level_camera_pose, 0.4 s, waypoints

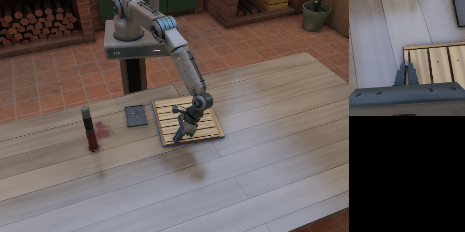R 3 1063 1043, -49 87 -10, -21 0 98, 5. Base. Camera 1097, 0 66 75, 100 0 0
R501766511451587490479500598005 B500500500

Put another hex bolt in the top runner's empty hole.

R501766511451587490479500598003
